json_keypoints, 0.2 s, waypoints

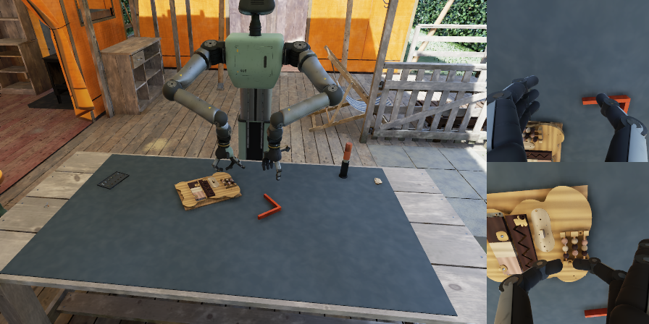R 439 -124 99, 1 -2 -100, -51 86 -2, 14, tips 0 -17 129, 23 102 129, 0 15 130, -23 101 131. L 441 131 107, -1 0 -100, 87 50 -1, 91, tips 0 55 145, 23 -54 147, 0 -54 146, -23 -54 146. Base. Camera 1808 128 987, -85 -9 -52, -11 99 0
{"right": {"points": [438.1, -122.2, 218.9, 447.7, -138.7, 99.2, 430.7, -109.8, 98.6], "thumb": [0.0, -16.7, 128.5], "index": [23.0, 102.3, 129.4], "middle": [0.0, 14.5, 130.4], "ring": [-23.0, 101.0, 130.7]}, "left": {"points": [442.2, 131.0, 226.7, 489.2, 159.1, 106.3, 392.5, 103.8, 107.2], "thumb": [0.0, 55.2, 144.6], "index": [23.0, -53.6, 146.7], "middle": [0.0, -53.9, 146.4], "ring": [-23.0, -53.9, 146.2]}, "base": [0.0, 0.0, 0.000]}

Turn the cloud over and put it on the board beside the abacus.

{"right": {"points": [437.2, -122.7, 219.2, 447.0, -139.3, 99.6, 429.8, -110.2, 98.9], "thumb": [0.0, -16.3, 128.6], "index": [23.0, 102.0, 129.7], "middle": [0.0, 14.6, 130.4], "ring": [-23.0, 102.9, 128.8]}, "left": {"points": [441.8, 130.9, 226.9, 489.1, 158.9, 106.5, 392.0, 103.5, 107.4], "thumb": [0.0, 55.2, 144.7], "index": [23.0, -54.0, 146.7], "middle": [0.0, -54.2, 146.3], "ring": [-23.0, -54.2, 146.2]}, "base": [-0.1, 63.6, -0.001]}
